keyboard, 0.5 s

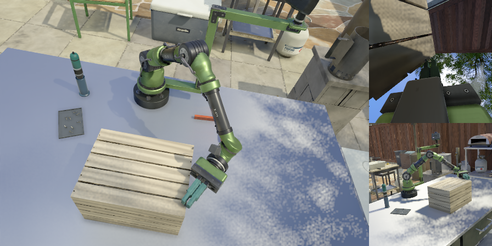R 86 629 243, -61 10 -79, 79 0 -61, 6. Camera 840, 9 77 63, 99 -12 0

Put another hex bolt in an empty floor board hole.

> z15
